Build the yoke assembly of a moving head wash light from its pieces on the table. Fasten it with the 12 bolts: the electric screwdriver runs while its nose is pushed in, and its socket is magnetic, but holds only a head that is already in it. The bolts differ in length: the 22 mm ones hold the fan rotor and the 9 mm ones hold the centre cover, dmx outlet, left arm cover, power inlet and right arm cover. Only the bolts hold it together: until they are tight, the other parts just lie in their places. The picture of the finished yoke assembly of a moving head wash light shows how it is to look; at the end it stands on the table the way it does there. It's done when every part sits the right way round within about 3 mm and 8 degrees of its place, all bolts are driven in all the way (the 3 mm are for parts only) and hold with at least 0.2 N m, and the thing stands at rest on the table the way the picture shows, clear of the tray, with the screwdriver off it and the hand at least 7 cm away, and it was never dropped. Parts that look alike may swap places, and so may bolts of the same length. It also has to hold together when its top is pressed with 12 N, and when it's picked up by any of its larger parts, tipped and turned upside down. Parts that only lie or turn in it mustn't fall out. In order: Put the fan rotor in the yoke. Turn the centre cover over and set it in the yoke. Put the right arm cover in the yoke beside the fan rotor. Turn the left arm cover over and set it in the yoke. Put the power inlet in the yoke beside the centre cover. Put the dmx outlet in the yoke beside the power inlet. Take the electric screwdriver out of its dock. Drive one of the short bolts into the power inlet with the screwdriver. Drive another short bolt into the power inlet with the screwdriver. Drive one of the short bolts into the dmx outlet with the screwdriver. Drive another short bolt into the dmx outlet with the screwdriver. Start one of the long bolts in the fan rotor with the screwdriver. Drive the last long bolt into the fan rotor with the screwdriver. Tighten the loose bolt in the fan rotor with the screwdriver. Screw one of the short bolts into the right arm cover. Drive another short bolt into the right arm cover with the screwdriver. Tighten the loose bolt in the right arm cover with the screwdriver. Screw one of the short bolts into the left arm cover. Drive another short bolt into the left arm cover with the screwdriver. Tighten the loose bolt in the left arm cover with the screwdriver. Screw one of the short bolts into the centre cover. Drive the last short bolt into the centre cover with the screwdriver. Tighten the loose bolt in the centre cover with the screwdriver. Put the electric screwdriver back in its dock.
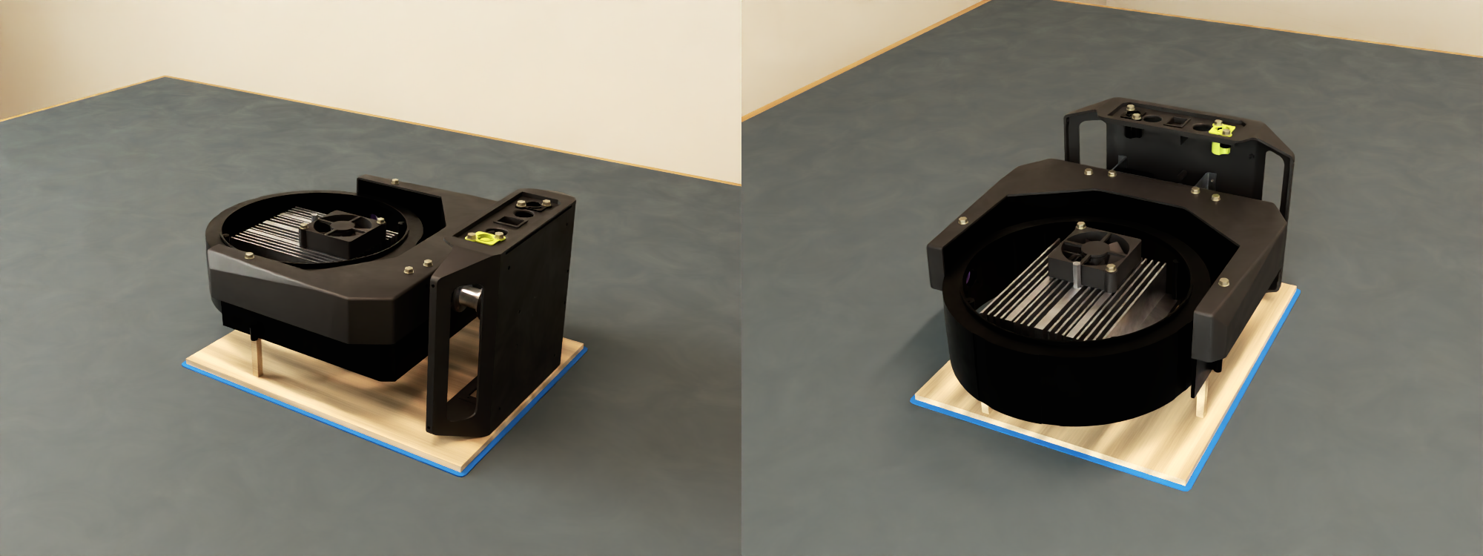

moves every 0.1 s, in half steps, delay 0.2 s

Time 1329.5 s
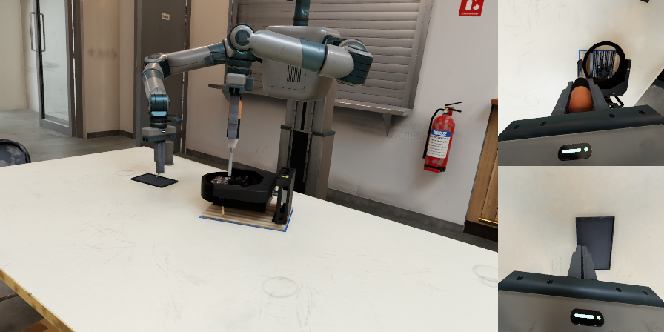C515 R425612621508600494440501420001e403516703 L494554530499600501508499600035e577498551

R505494474461502451500
R505498474461500451500
R505502474462500454500
R504504476463500455500
R504502477466502458500
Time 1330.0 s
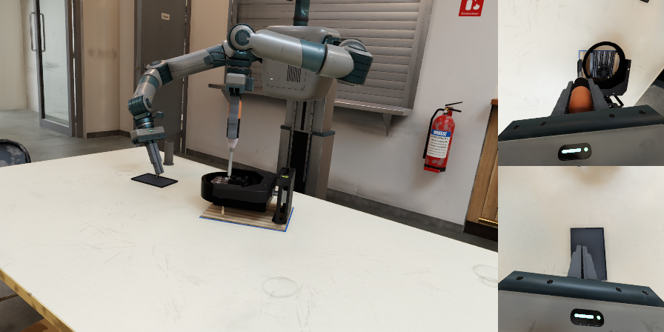C515 R426612615543584468440501420001e404527717 L494554530499600501508500600035e577498551

R501502483470502464500
R502500486477502472500
R502500490482500481500
R502500495490500489500
R503502497
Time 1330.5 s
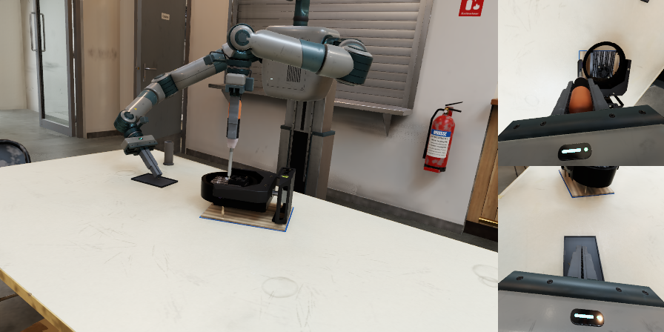C515 R425613611563561452439500421001e410540718 L494554530499600501508500600035e577498551

R504504502
R504504502
hold
hold
hold
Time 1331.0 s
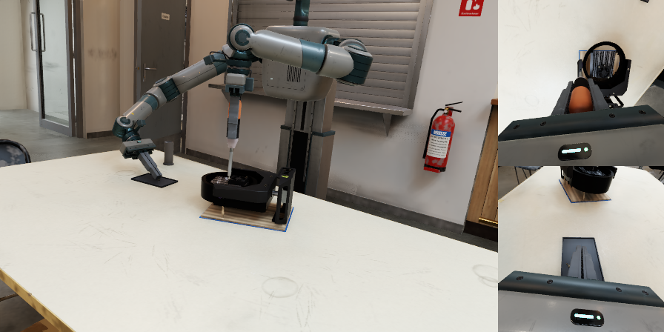C515 R426614610565557450439500421001e411542717 L494554530499600501508500600035e577498551

hold
hold
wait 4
R502498501500500500515
R502498501500500500508
hold
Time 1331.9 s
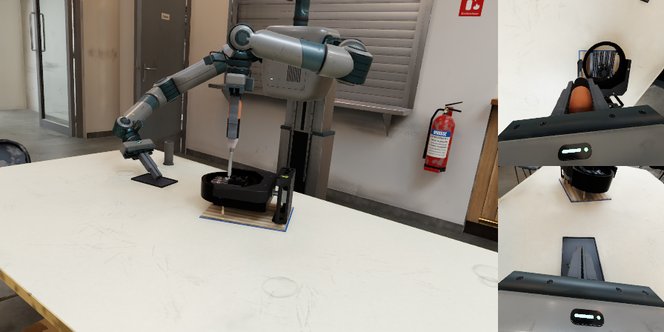C515 R426614610565557450439500421001e411542717 L494554530499600501508500600035e577498551

hold
hold
hold
hold
hold
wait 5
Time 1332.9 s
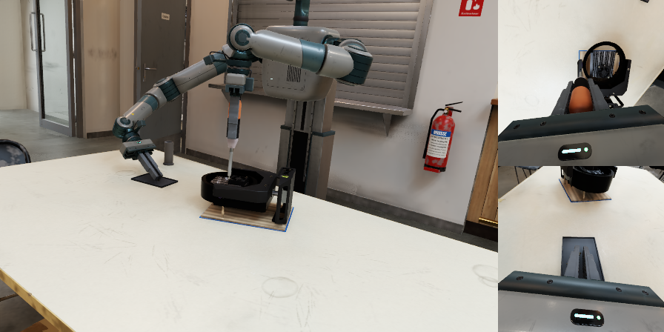C515 R426614610565557450439500421009e411542717 L494554530499600501508500600035e577498551

hold
hold
hold
hold
hold
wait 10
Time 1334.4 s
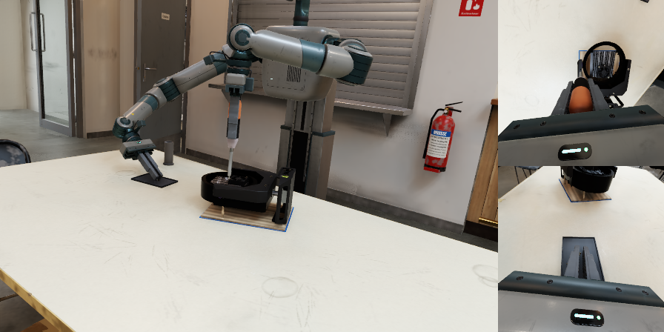C515 R426614610565557450439500421009e411542717 L494554530499600501508500600035e577498551

hold
hold
hold
hold
hold
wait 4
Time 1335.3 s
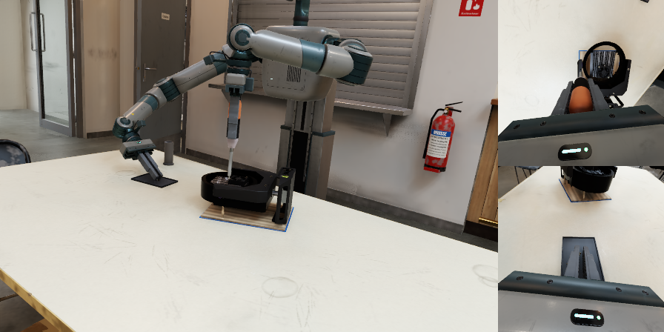C515 R426614610565557450439500421009e411542717 L494554530499600501508500600035e577498551

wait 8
R501496503
R501486503
R501476503
R502468501503500503500e487474500
R502470501508502510500
R499480502518504519500
R498494504528504530500
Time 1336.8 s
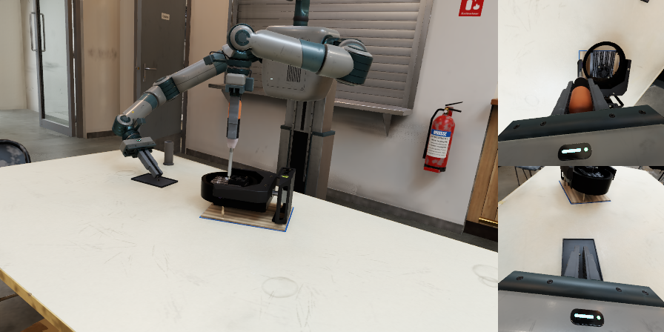C515 R426611610565558450439500421009e410540718 L494554530499600501508499600035e577498551

R497506507536506541500
R496510509544506549500
R495510511548508553500
R492506512548508555500
R492504512546508554500
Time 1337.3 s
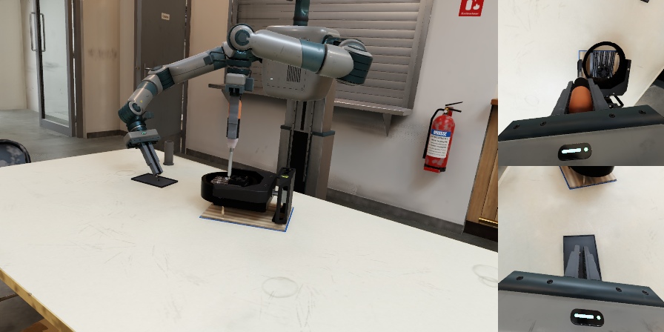C515 R425611611545582465436502423009e403524713 L494554530499600501508500600035e577498551

R491502511541508550500
R491500509536508543500
R494498508528506535500
R495498506521504527500
R498496505513504519500
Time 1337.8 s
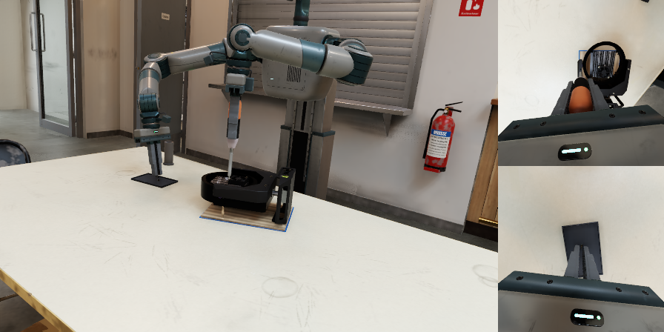C515 R423612613514598489431502428009e404515699 L494554530499600501508499600035e577498551

R498498504508502510500
R501498503
hold
hold
hold
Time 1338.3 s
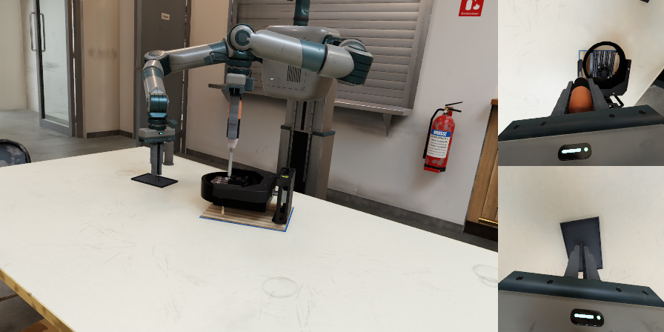C515 R423612614501600500429500429009e406513691 L494554530499600501508499600035e577498551

hold
hold
hold
hold
hold
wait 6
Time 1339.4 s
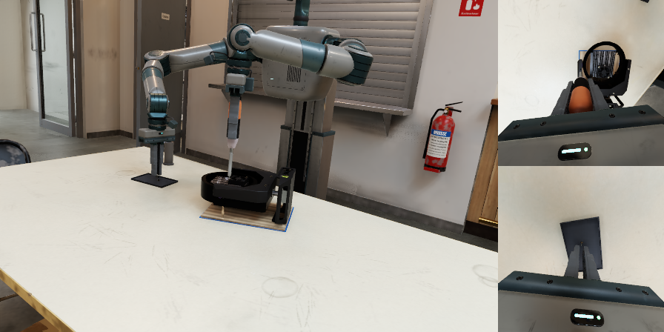C515 R423612613501600500429500429009e406513691 L494554530499600501508499600035e577498551

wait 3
R501500503
R501506503
R501510503
R502512501
R504512502
